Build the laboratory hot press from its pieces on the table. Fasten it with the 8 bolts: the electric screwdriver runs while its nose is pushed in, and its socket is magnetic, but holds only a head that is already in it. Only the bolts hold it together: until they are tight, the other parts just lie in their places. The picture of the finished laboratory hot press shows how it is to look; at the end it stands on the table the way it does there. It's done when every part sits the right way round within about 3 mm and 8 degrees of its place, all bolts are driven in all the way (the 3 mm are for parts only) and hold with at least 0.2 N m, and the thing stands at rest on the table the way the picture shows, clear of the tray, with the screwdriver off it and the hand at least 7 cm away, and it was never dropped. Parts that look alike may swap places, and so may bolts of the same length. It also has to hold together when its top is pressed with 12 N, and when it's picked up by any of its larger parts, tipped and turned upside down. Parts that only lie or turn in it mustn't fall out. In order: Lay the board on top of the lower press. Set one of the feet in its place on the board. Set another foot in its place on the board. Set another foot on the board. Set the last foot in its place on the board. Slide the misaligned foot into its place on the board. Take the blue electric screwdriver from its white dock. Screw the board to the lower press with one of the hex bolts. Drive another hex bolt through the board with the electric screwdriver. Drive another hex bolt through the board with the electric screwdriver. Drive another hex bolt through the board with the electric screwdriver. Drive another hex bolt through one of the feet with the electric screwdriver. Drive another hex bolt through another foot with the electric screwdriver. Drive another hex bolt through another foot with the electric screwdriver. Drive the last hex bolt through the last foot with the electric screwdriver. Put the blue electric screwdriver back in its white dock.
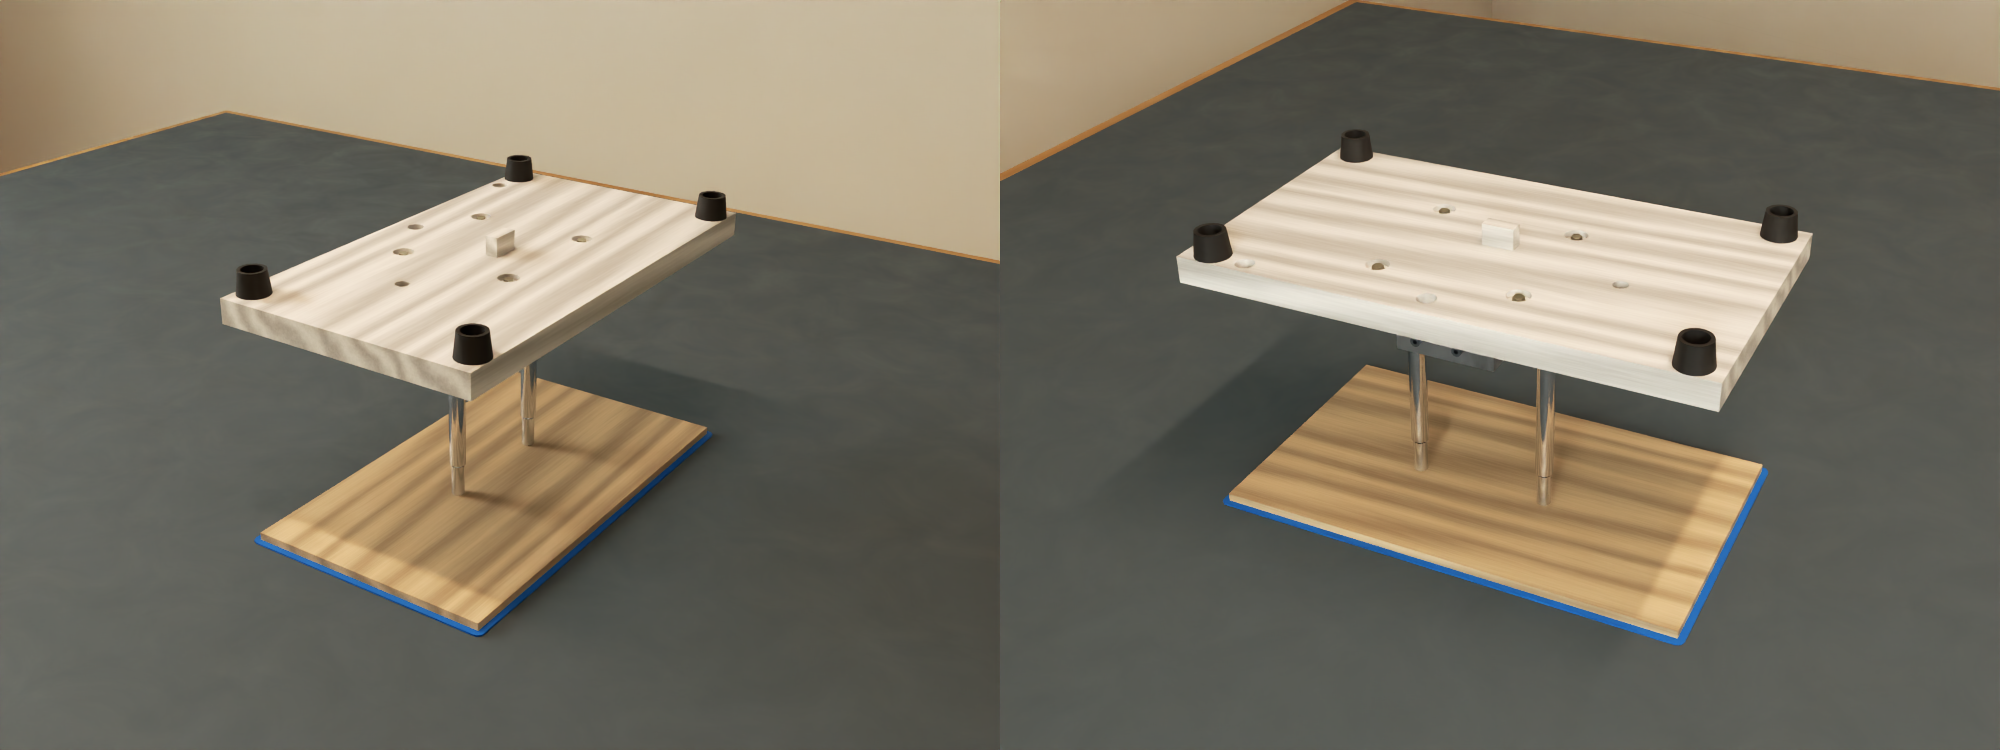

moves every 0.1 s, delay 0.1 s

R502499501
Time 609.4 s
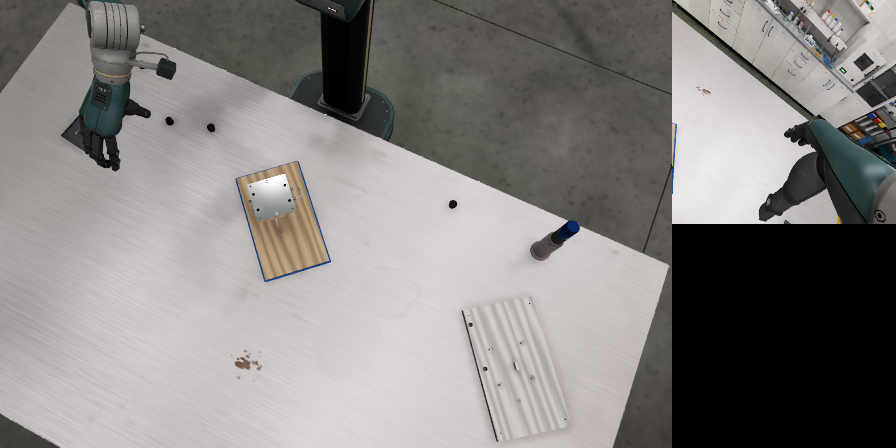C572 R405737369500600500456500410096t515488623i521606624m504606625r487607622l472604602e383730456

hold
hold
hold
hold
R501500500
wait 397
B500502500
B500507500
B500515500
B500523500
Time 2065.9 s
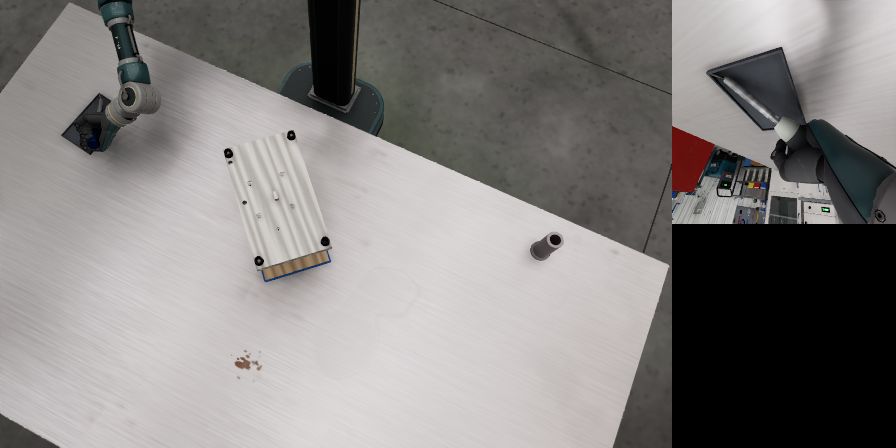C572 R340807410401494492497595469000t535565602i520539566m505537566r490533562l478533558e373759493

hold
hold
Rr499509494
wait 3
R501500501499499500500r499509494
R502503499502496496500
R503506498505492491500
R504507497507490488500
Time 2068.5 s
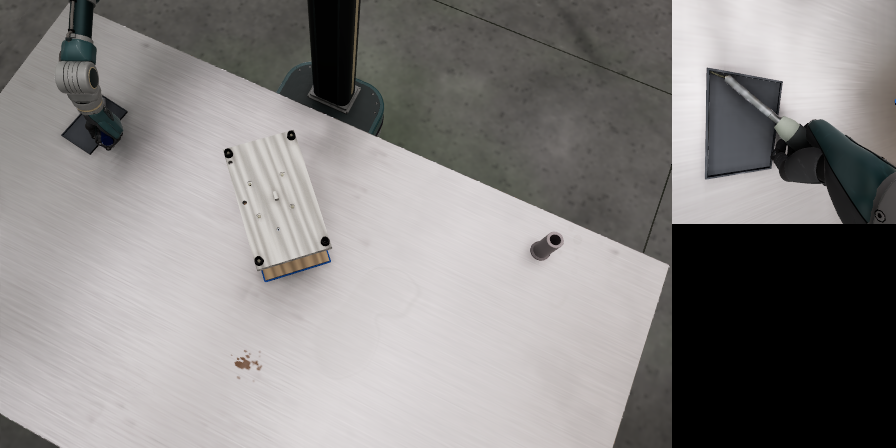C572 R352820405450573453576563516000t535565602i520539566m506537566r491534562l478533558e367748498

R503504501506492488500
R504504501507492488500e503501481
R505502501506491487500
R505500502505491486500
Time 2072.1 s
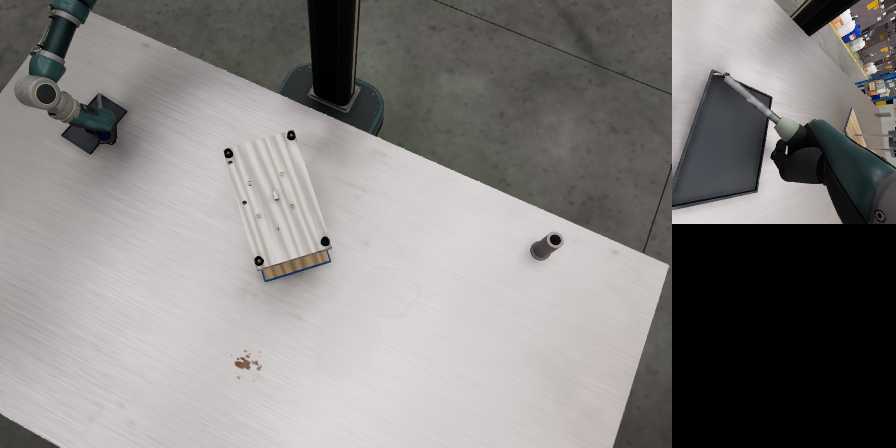C572 R357820406493591460588525541000t535565602i520539566m505537566r491533562l478533558e370750484

R503491498l501506491
R503493499
R502495499501500500500
hold
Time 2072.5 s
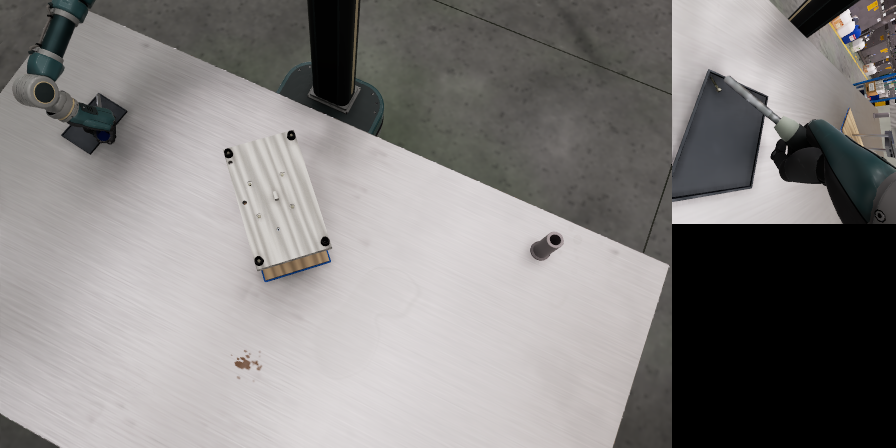C572 R358818406493591460587525542000t535565602i520539566m505537566r491533562l478533558e370749484

hold
hold
Rm500509495
hold
hold
Rr499509495
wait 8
Rl500507492
hold
hold
Rr498508494
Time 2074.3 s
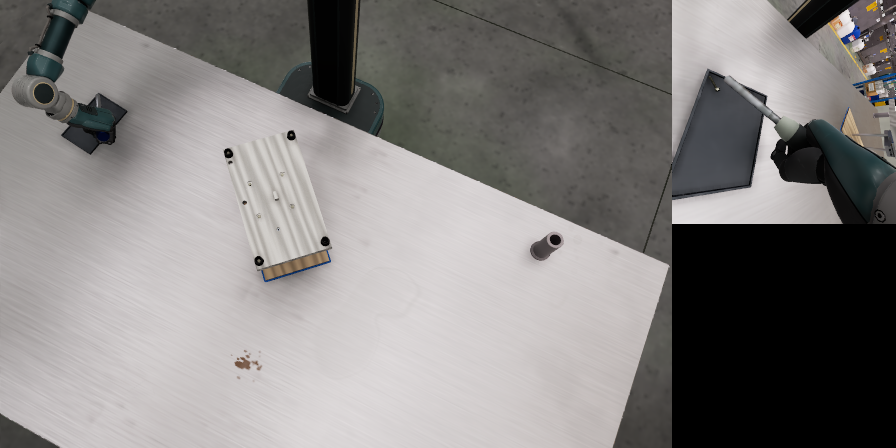C572 R358818405493592460587525542000t535565602i520539566m506537566r490533562l478533558e370749484

hold
hold
hold
hold
hold
hold
Rr499509494l500506492
hold
hold
hold
Rr499509494
hold
hold
Rm499508495
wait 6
Ri501505491m500508495
hold
hold
hold
hold
hold
Ri500506491
hold
hold
Rr500509494
hold
hold
Rl501507492
hold
Rr498509495
hold
Ri499506492l500506492
hold
hold
hold
Ri500506491
Rr499508494
hold
hold
hold
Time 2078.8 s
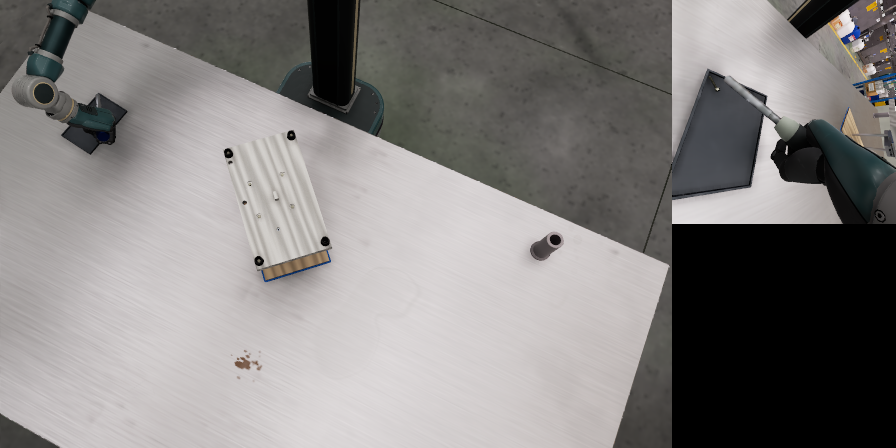C572 R358818405493592460587525542000t535565602i520539566m505537566r491533562l478533558e370749484

Ri501506491
hold
hold
hold
hold
Rl500506492
hold
hold
hold
hold
hold
hold
hold
hold
Ri500506491
hold
hold
hold
hold
hold
hold
hold
hold
hold
hold
hold
hold
hold
Rm500509495
hold
hold
hold
hold
hold
hold
hold
hold
hold
hold
hold
Ri499506492
hold
hold
Rl501506492
Ri500506491m499508495
hold
hold
hold
hold
Ri501506491
hold
hold
Rl500506492
hold
Rr500509495
hold
hold
hold
hold
Rr499509494
hold
Rr498508494
Rm500508495
hold
hold
hold
Ri500506491
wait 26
Rr500509495
Rl501506492
hold
hold
hold
Rr498508494
hold
hold
hold
Rl500506492
hold
hold
hold
hold
hold
hold
hold
R499497500500502500500
R495493497499504500500
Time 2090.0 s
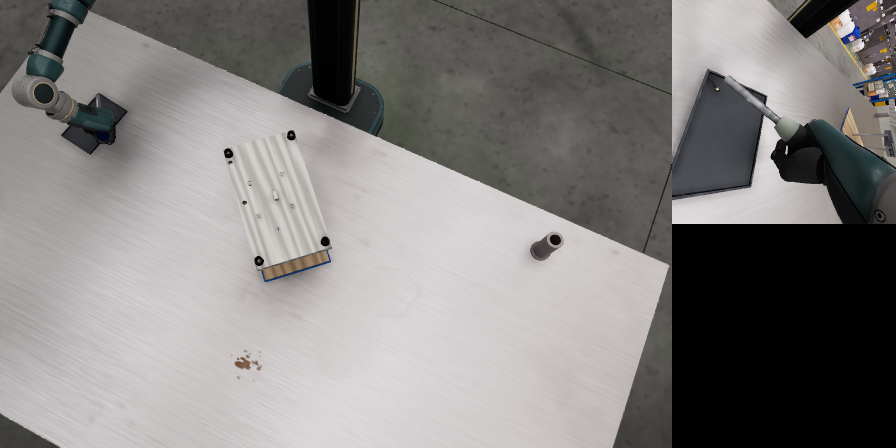C572 R358818405493592460587525542000t535565602i520539566m505537566r490533562l478533558e370749484

R490492494497508500500
R484496492495512499500
R482501494496514499500
R485502497497513499500
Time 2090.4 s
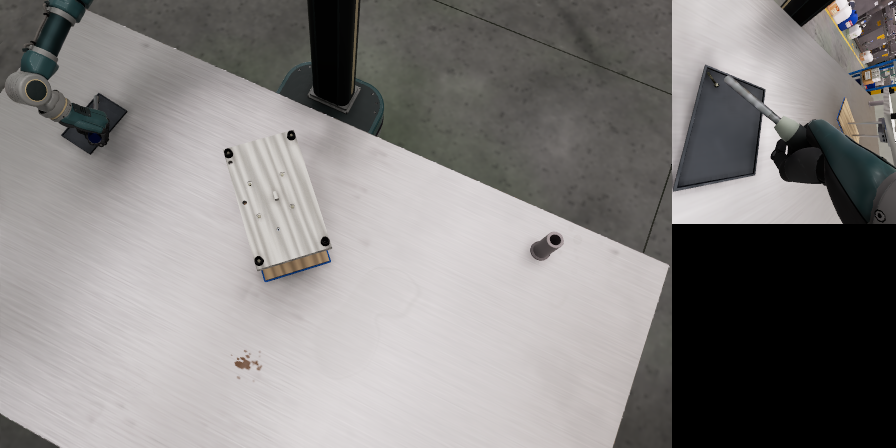C572 R352816402488590457592526528000t535565602i520539566m505537566r490533562l478533558e370749483

R491501499498508499500
R496500501499504500500i499506491
hold
R502498501
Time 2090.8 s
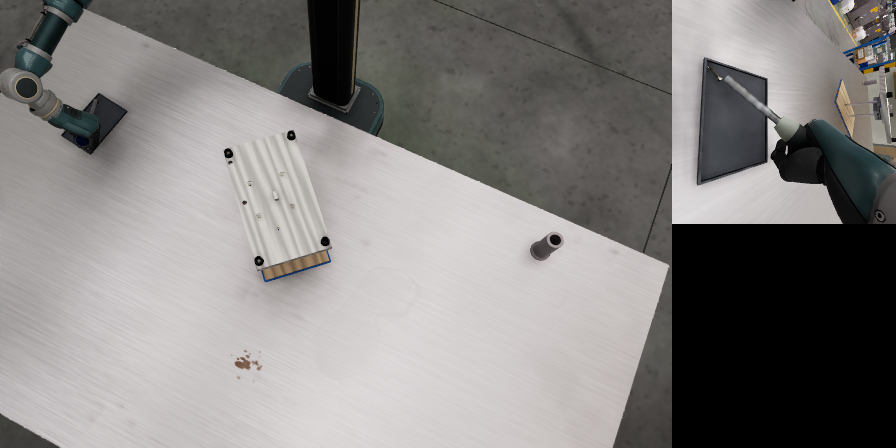C572 R348817402485589456595525518000t535565602i520539566m505537566r490533562l478533558e371750484

Rr500509494
Ri500506491
hold
hold
hold
hold
Ri501506491r498509495
hold
hold
hold
hold
hold
Rr499508494
hold
hold
hold
hold
hold
hold
hold
hold
hold
hold
hold
Ri500506491
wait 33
Rr500509494
hold
hold
hold
hold
Rr499509494
hold
Ri499506492r498509495
hold
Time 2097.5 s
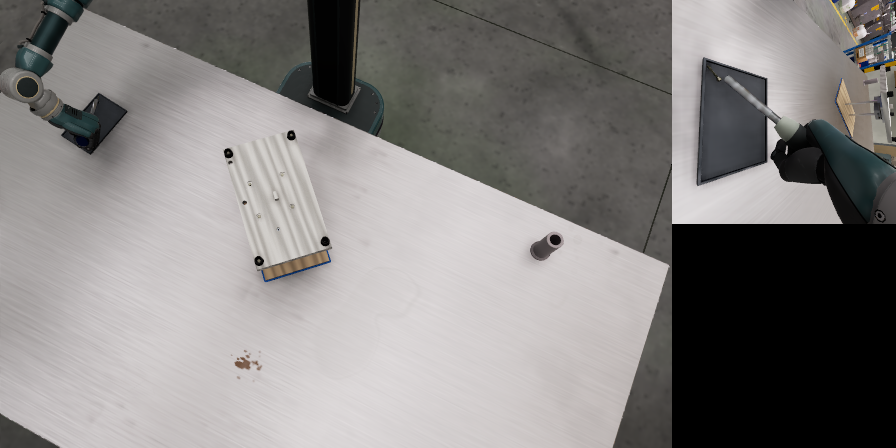C572 R348817402484589456595525518000t535565602i520539566m505537566r491534562l478533558e370749484

hold
hold
Ri500506491
Rr499508494
hold
hold
Ri501506491
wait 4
Rm499509495
hold
hold
hold
R499500500499501500500
R497502500498502500500
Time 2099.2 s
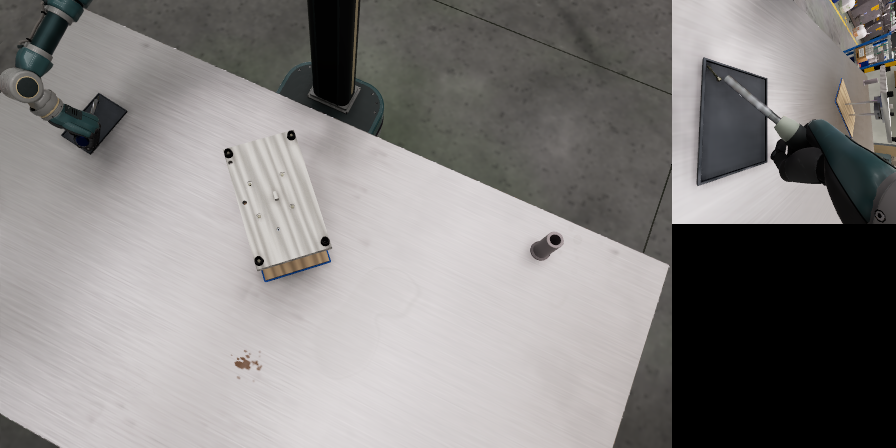C572 R348817402484589456595526518000t535565602i520539566m505537566r491533562l478533558e371750484

R498504501499502500500m500509495
R500505502
R501505501
R501505501
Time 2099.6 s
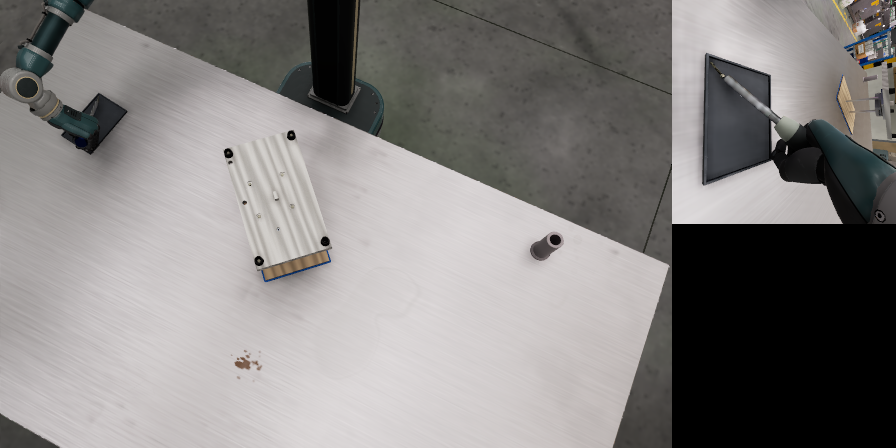C572 R346820402484588455595526515000t535565602i520539566m505537566r491533562l478533558e371751484

R501502502500501500500
R500501503
R500500503
R500500503499501500500
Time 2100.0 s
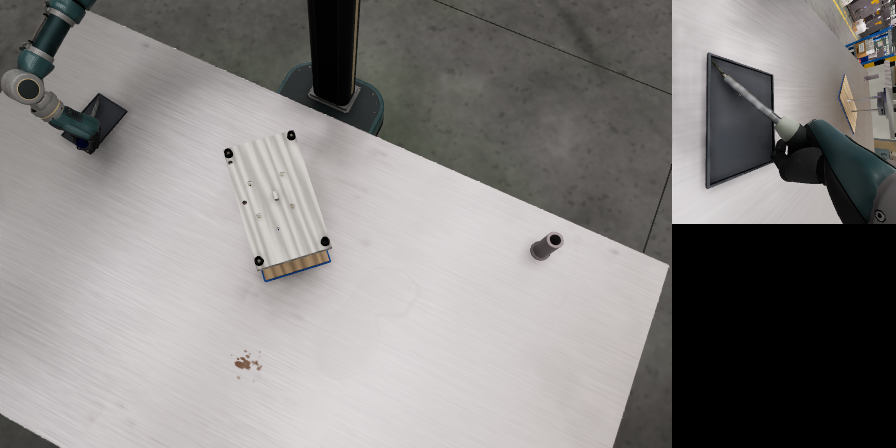C572 R346821402483588456596525515000t535565602i520539566m505537566r491533562l478533558e371751483

R500499503
R500499504499501500500
R501499504499501500500i500506492
hold
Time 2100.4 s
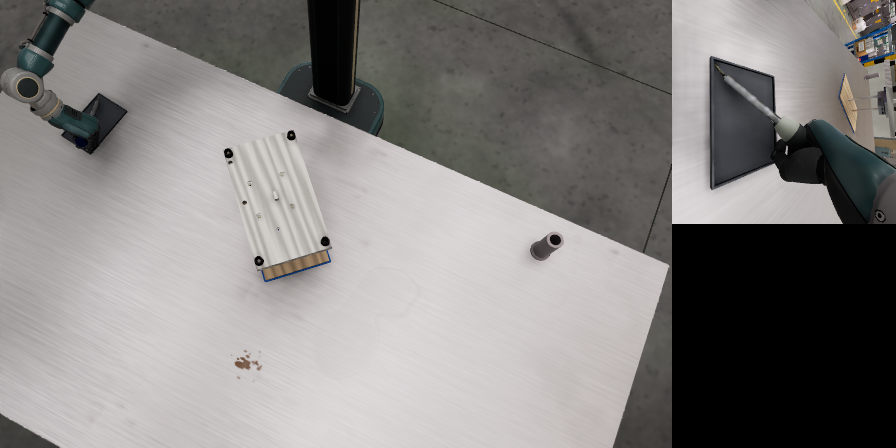C572 R345821403483588457596525514000t535565602i520539566m505537566r491533562l478533558e371751485

R502499502
hold
hold
hold
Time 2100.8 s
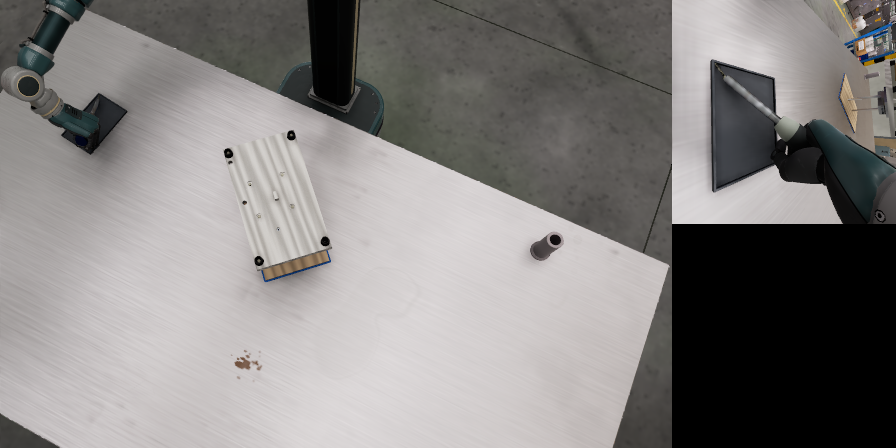C572 R346821404483588457596525513000t535565602i520539566m505537566r491533562l478533558e371751485

Rm500508495
hold
hold
hold
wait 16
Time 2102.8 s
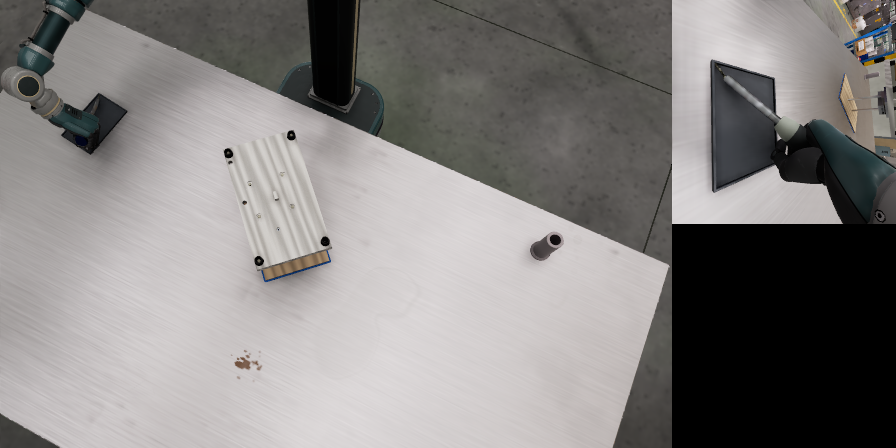C572 R346821404483588457596525513000t535565602i520539566m506537566r491533562l478533558e371751485

hold
Rl501506491
hold
hold
hold
hold
Rl500506492
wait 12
Rm499509495
R500500501500502503500
R498502501501505509500e496496509
R496503502502507513500
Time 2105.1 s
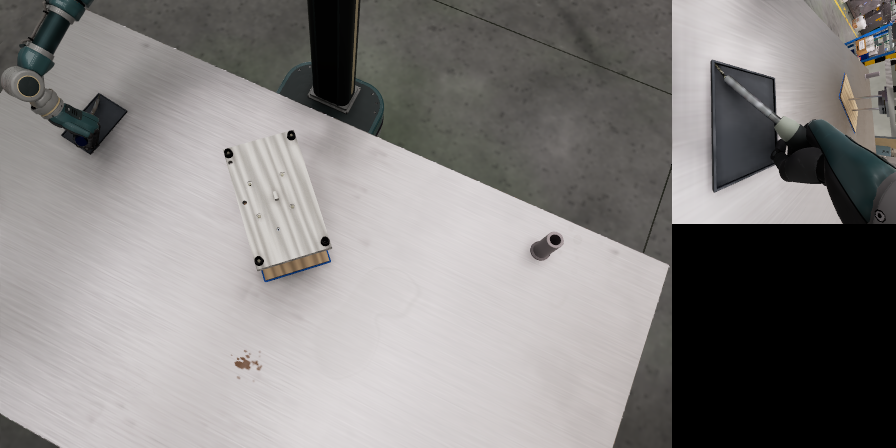C572 R345821404479588458595528512000t535565602i520539566m505537566r491533562l478533558e370750487

R496502502502508515500
R495501502501508515500
R495498502499508515500r500509494
R495497503498507515500
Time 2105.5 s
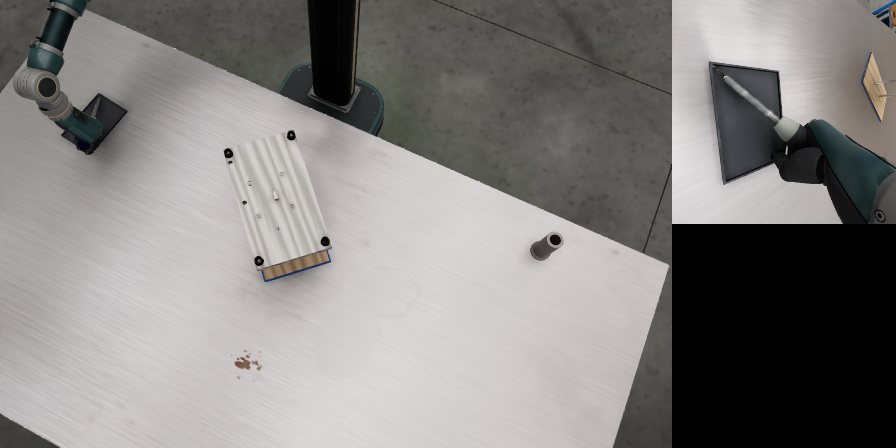C572 R342822404457583465588547503000t535565602i520539566m505537566r491533562l478533558e368748491

R496497502498506516500
R496497502499506516500
R497497502499506515500
R497497502499506515500r499509494
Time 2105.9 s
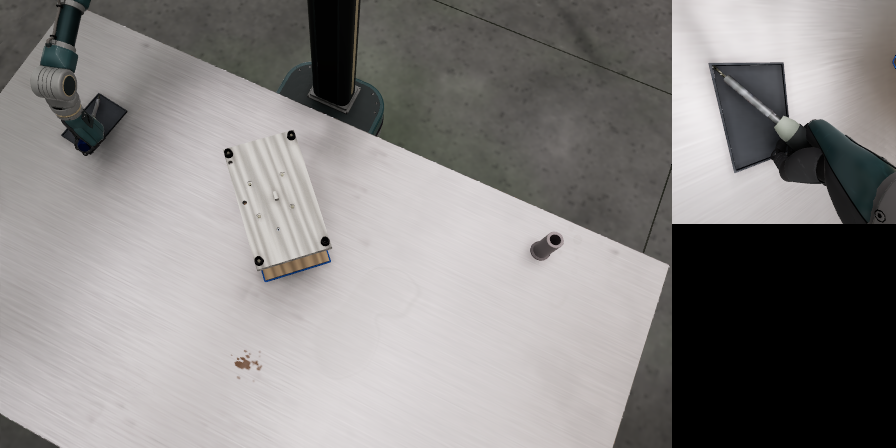C572 R339820405437572470576565495000t535565602i520539566m505537566r491534562l478533558e367747493

R498497503499506516500m500508495
R499497503499506516500
R498497503499506516500r498509494
R498497503499506516500
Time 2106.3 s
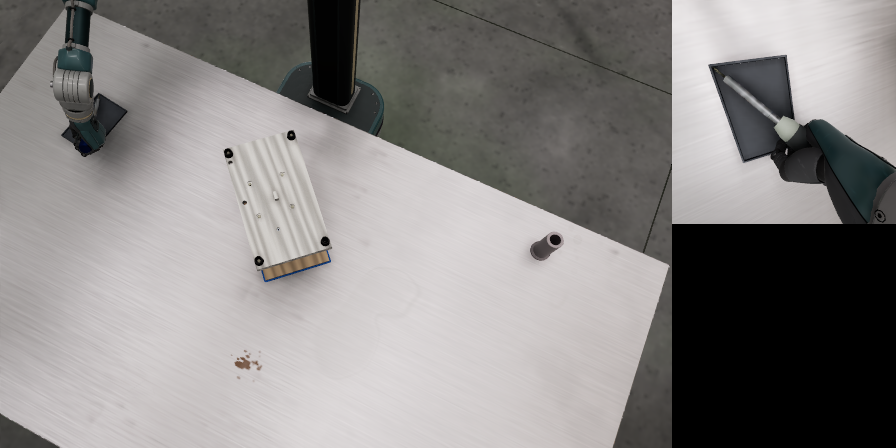C572 R337819406420556477559580490000t535565602i520539566m505537566r491534562l478533558e367748493

R499496503498506516500
R500495503497506516500
R500494504497506516500
R500494504497506516500i500506493
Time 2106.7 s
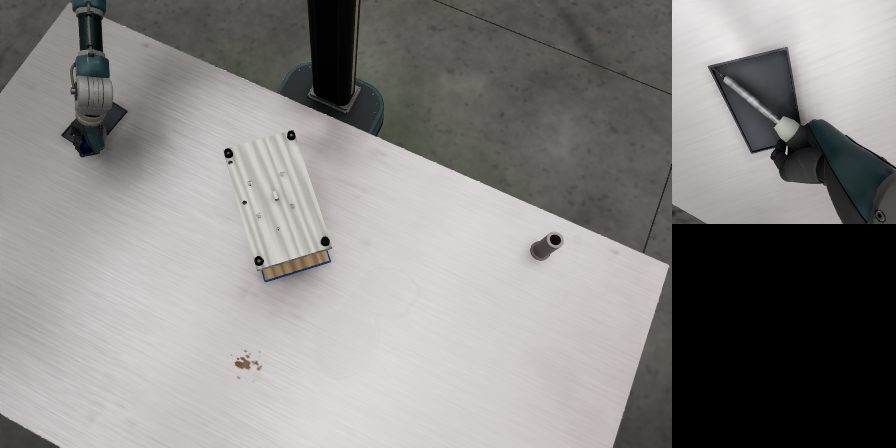C572 R336816407408537484539591485000t535565602i520539566m505537566r490534562l478533558e369749491

R500494504497506516500e503504495
R501494504497506516500
R501493503496506516500
R501494504496505516500m500508495
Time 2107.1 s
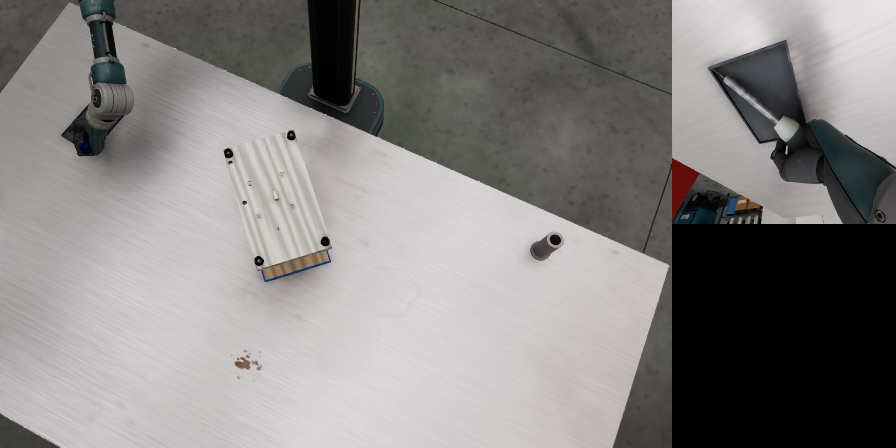C572 R335813408402516492517597480000t535565602i520539566m505537566r490534562l478533558e370752488

R502494504497505516500
R502494504497506516500
R502494504497506516500
R503494504497506516500
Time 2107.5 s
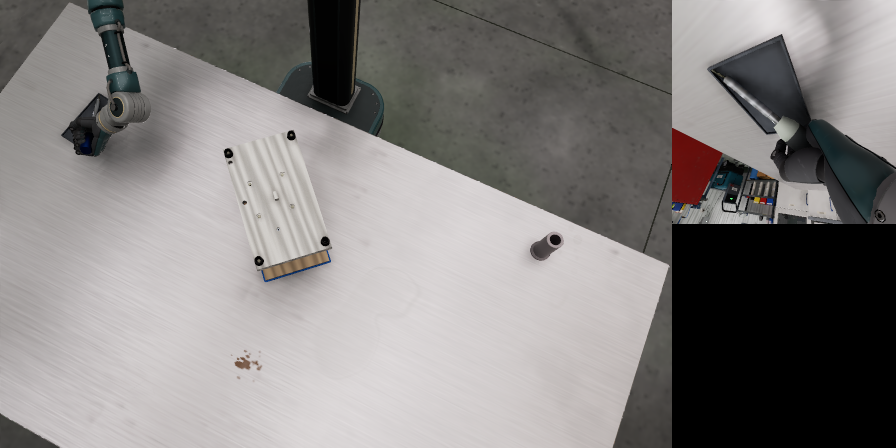C572 R335810409400494500494597477000t535565602i520539566m505537566r490534562l478533558e373755484

R503495503497506516500i501506492
R503496503498504513500
R503498502498502507500
Rr499509494
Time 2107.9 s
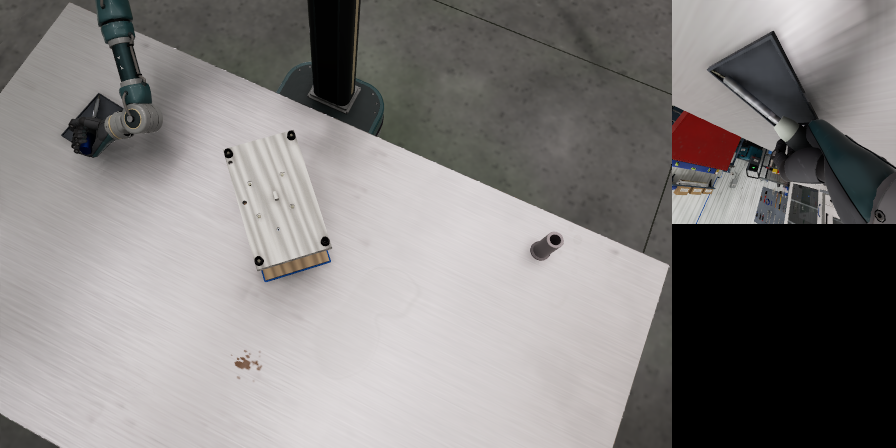C572 R336807410403476507475594477000t535565602i520539566m505537566r490534562l478533558e376758480

hold
R501500501
Ri500506492
hold
hold
Rl501506491
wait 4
R501499501
R501498501
R501497502r500509494
R501496502
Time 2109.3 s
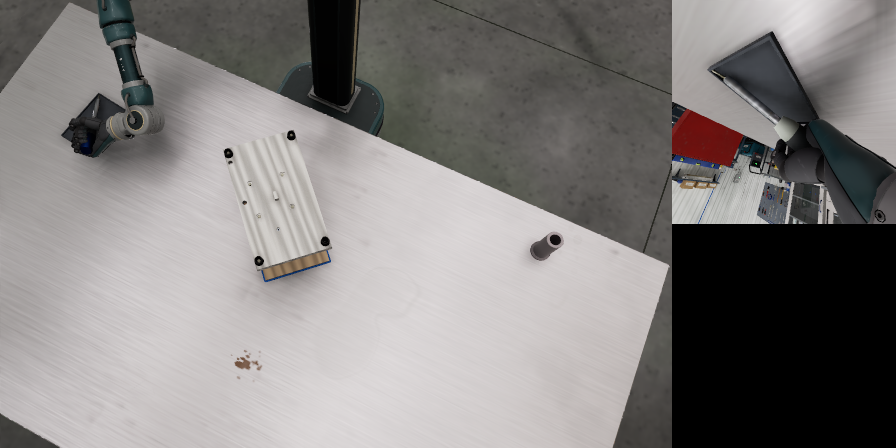C572 R336807410403475508474594476000t535565602i520539566m505537566r491534562l478533558e376758480

R501496502m500508495
hold
R501497501l500506492
R501497501r498508494
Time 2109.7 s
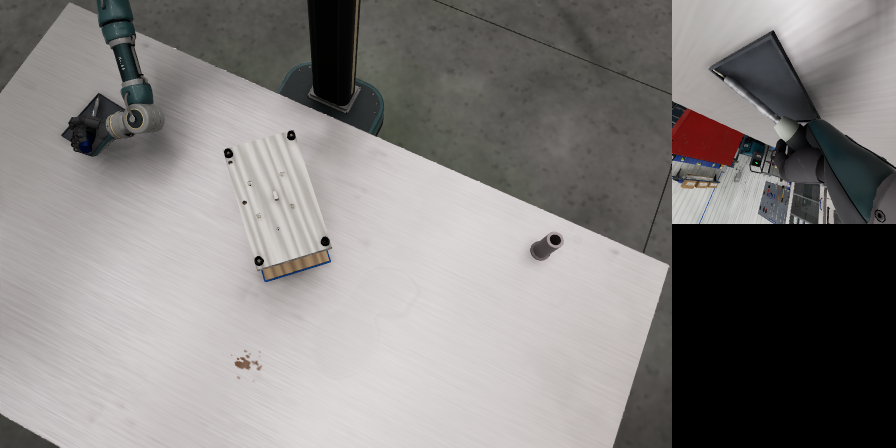C572 R336806411404475508474593475000t535565602i520539566m506537566r491534562l478533557e375758481

R501496502
hold
R501496501
R501496501
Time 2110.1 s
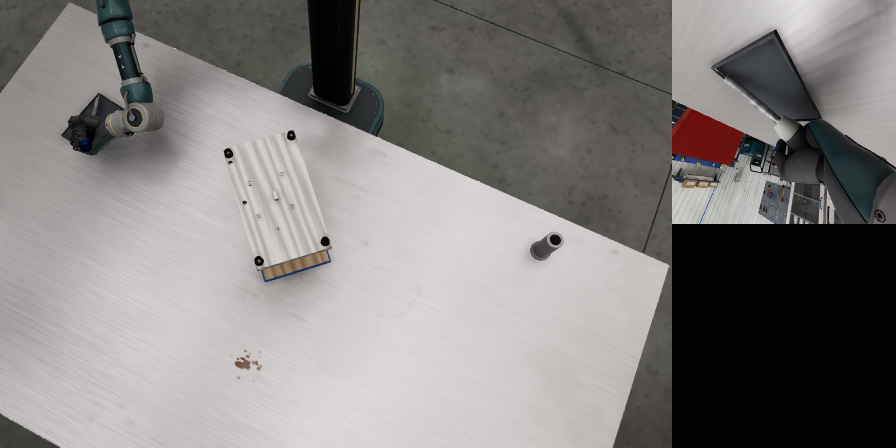C572 R336805411404475508474593475000t535565602i520539566m506537566r491533562l478533557e375757481

R501495500
R501495500
R501494499
R501493499
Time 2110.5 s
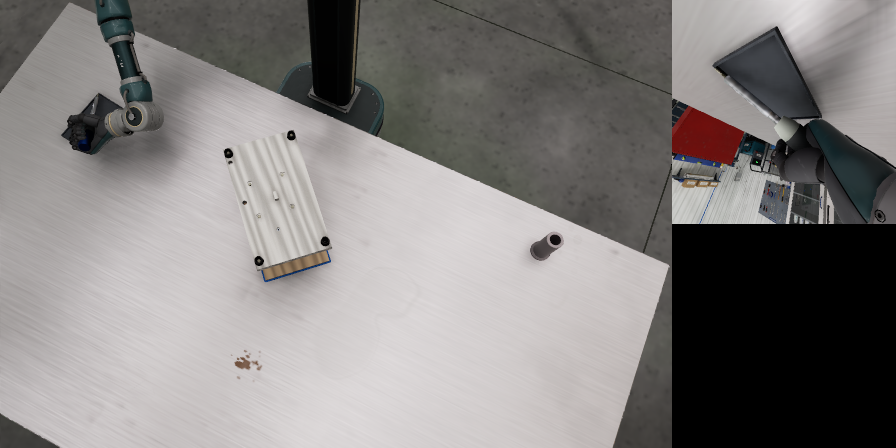C572 R336804411404475508473593475000t535565602i520539566m506537566r491533562l478533557e375757481

R502493498
R501493498
R501495498
R501496499r499509495
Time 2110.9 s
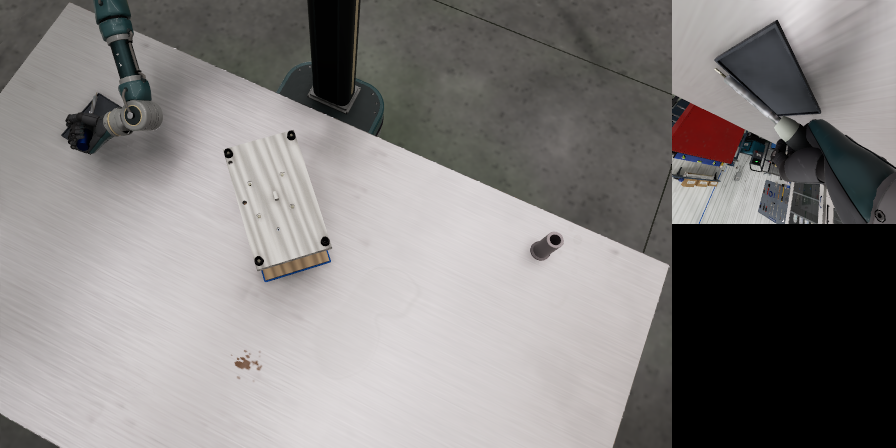C572 R336801410404475508473593475000t535565602i520539566m506537566r491533562l478533557e374756481

hold
hold
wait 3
Ri500506491l501507493
hold
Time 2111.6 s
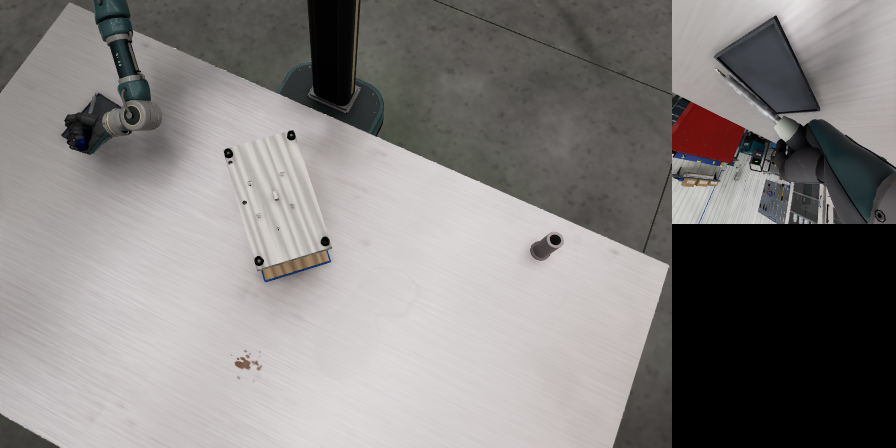C572 R336801410404475508473593475000t535565602i520539566m506537566r491534562l478533557e374756481

hold
hold
Rr499508494l500506492
hold
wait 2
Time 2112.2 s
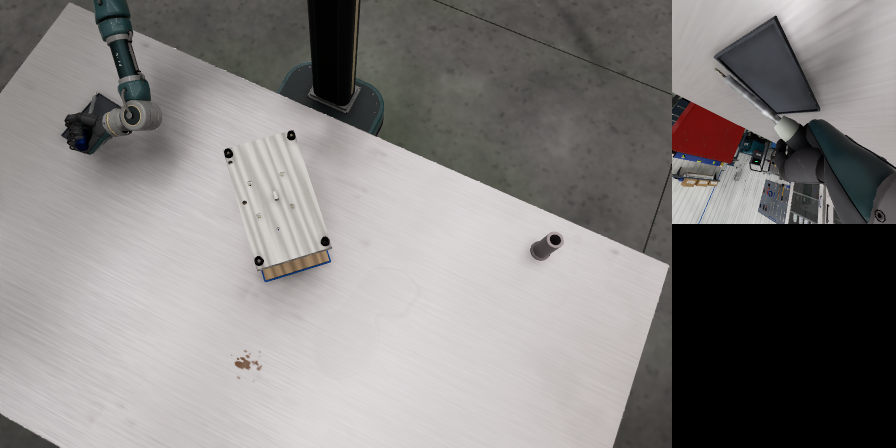C572 R336801410404475508473593475000t535565602i520539566m506537566r491534562l478534558e374756481

Rm499508495
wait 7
Rm500508495
hold
hold
Rl500506491
hold
hold
hold
hold
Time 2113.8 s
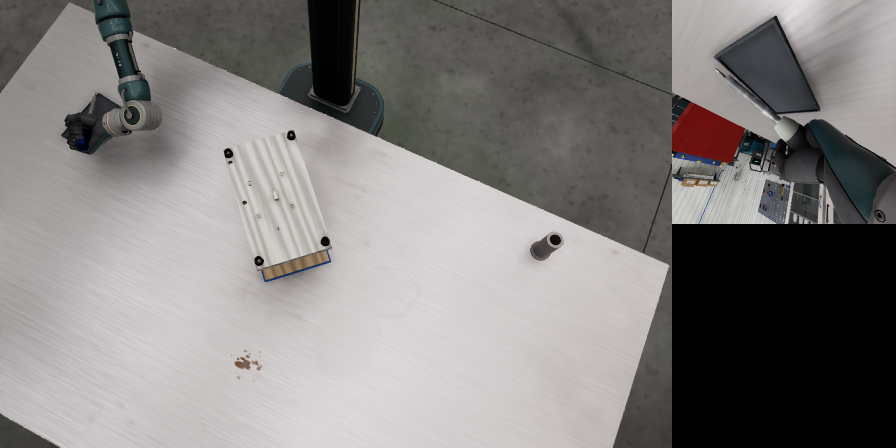C572 R336801410404475508473593475000t535565602i520539566m505537566r491533562l478533557e374756481

hold
hold
hold
Rr498508494
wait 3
Rl500506492
hold
Rr499509494
hold
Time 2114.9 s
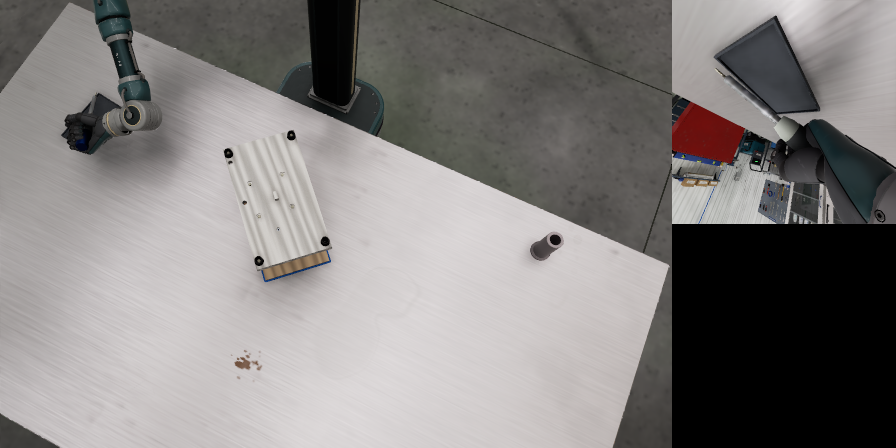C572 R336801410404475508473593475000t535565602i520539566m505537566r490533562l478533558e374756481

hold
hold
hold
hold
Rr499509494
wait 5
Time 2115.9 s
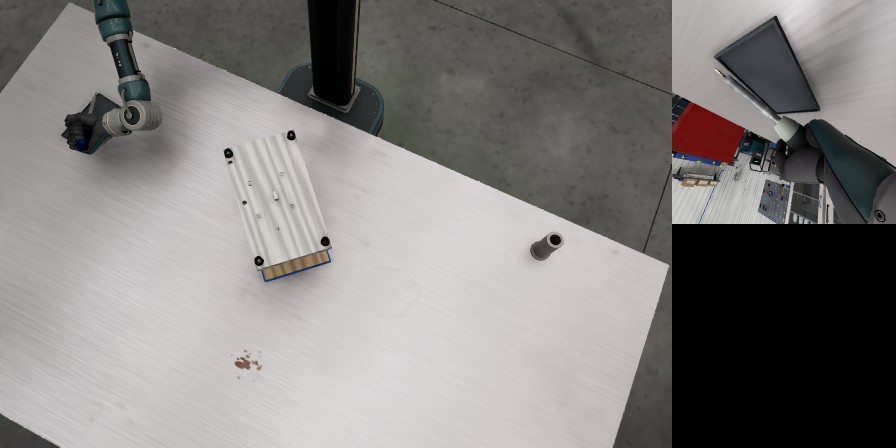C572 R336801410404475508473593475000t535565602i520539566m505537566r491533562l478533558e374756481

hold
hold
hold
hold
hold
hold
hold
hold
hold
Rm500508495l501506492
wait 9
Rl500506492
hold
hold
hold
Rr499509495
hold
hold
hold
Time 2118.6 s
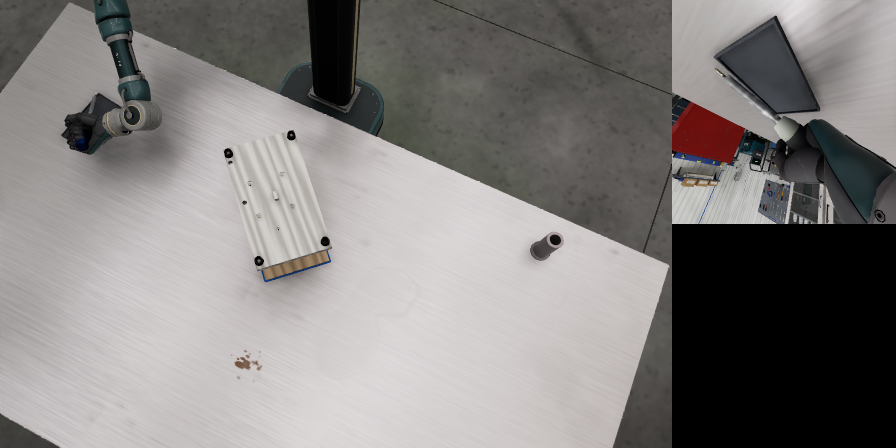C572 R336801410404475508473593475000t535565602i520539566m506537566r491534562l478533558e374756481

R499494499
R497487497
R493477494
R491471492
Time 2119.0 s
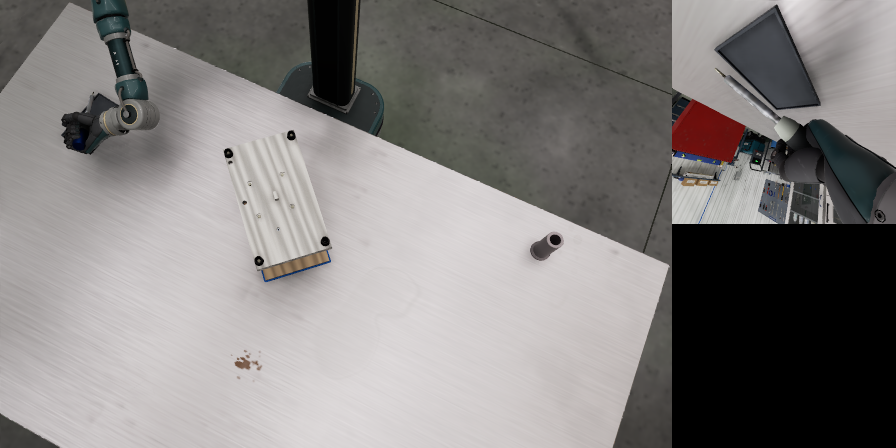C572 R334797408404475508474593475000t535565602i520539566m506537566r491534562l478533558e373754481

R488463489r499508494e494482496
R487458487
R487454487
R487455488
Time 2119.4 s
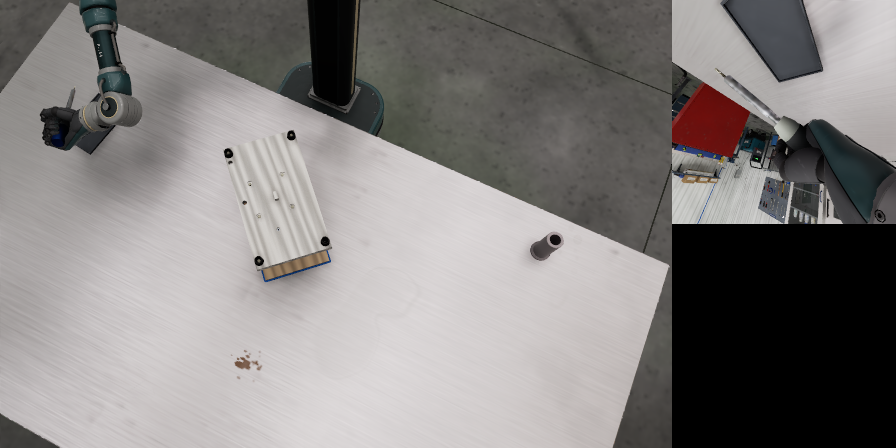C572 R329780403404475508474593475000t535565602i520539566m506537566r491533562l478533558e371746479

R489459490
R490465491
R493474493
R495481495
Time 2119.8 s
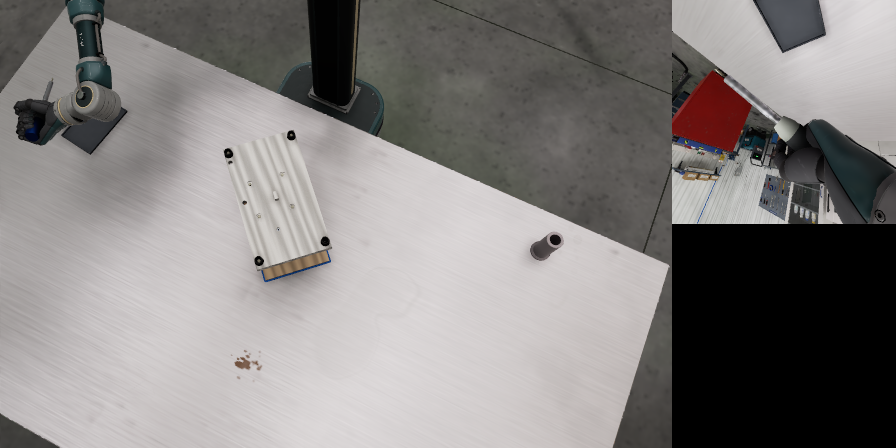C572 R324766399404475508474593475000t535565602i520539566m506537566r491533562l478533558e370741477

R498489498
hold
hold
hold
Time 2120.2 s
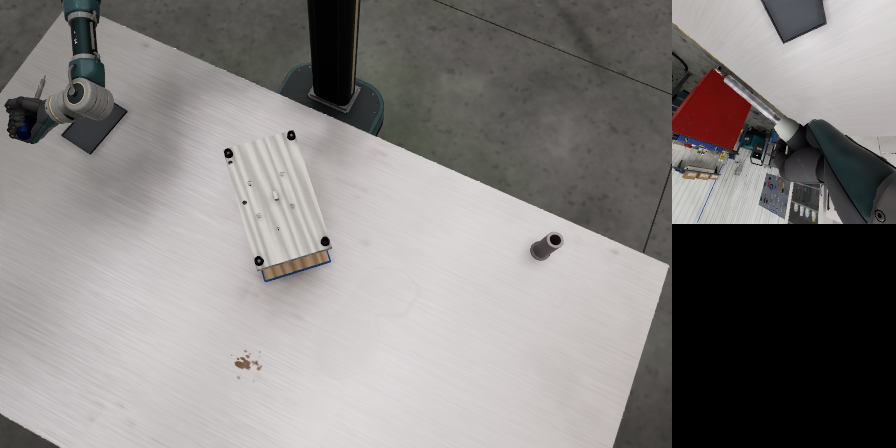C572 R323764399404475508474593475000t535565602i520539566m506537566r491533562l478533558e370740477

R502498500
Ri501505491
hold
R501499501
B500504500
B500512500
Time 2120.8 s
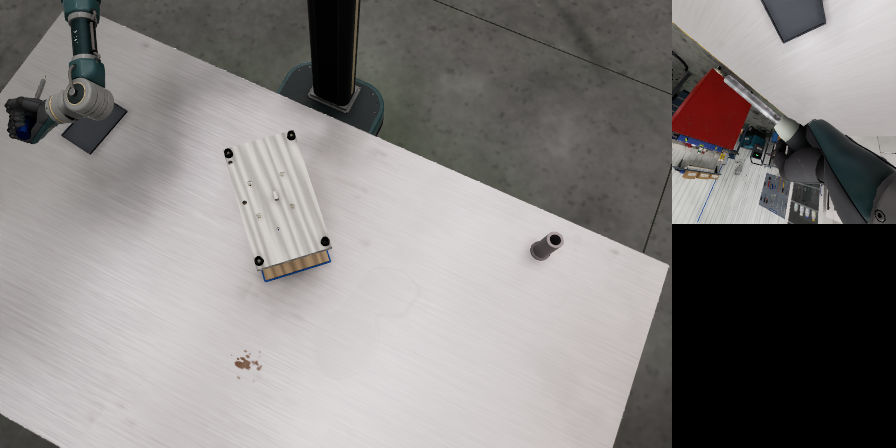C572 R323764398404475508474593475000t535565602i521539566m506537566r491533562l478533558e370740477

B500522500
Ri500506491 B500531500
B501540500
B501548499
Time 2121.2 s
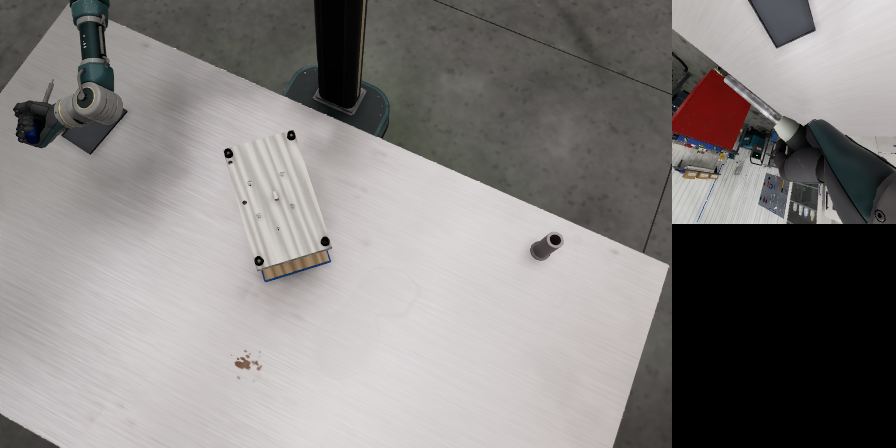C572 R332764394404475508473593475000t535565602i521539566m506537566r491533562l478533558e380740471

Rm499508495 B501555499
B500560499
B500565499
B500569499
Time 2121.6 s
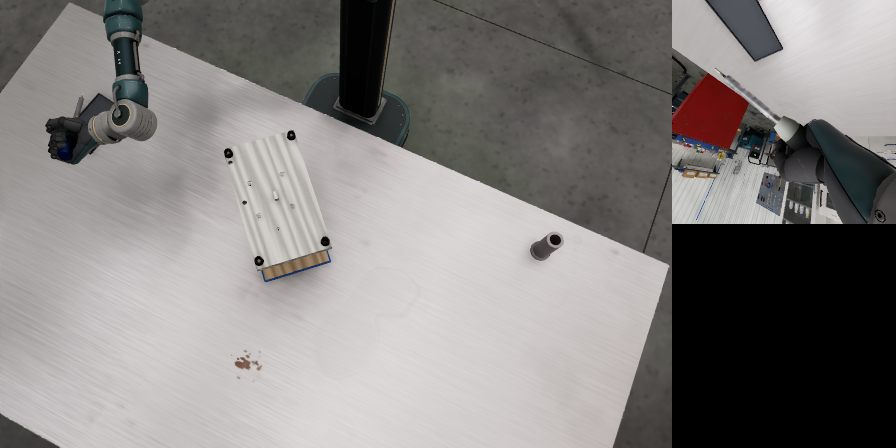C572 R352764384404475508473593475000t535565602i520539566m505537566r491533562l478533558e402740461

B501572499
B501573500
Ri500506492 B501572500
B500571499
